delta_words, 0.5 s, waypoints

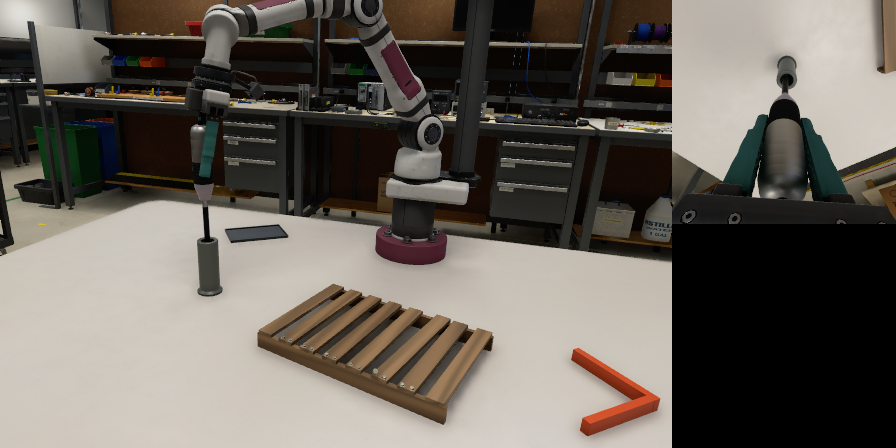R -236 183 870, -17 98 -9, 50 0 -86, 36. Camera 428, 1 31 95, 100 -3 0

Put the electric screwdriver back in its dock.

R right 1 down 64 tipaway 0 close 10
